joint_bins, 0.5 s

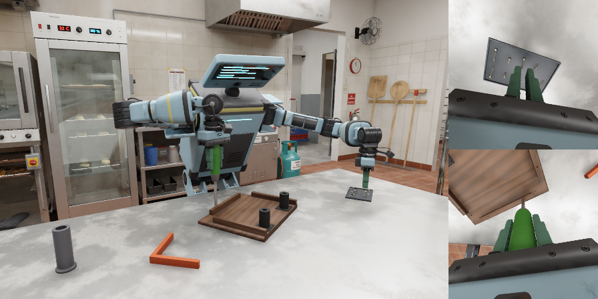R joints 131 55 -89 113 98 -96 41, 471 -259 188, 1 0 -100, 31 -95 0, 34. L joints 101 49 -69 77 76 -92 -117, 592 381 48, 0 0 -100, 62 -79 0, 10. Torso joints 351. Base. Camera 1323 -665 421, -87 45 -19, 46 89 -1

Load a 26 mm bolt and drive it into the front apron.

128 128 128 128 128 128 128 55 128 128 128 128 128 128 128 23 128 128 128 128
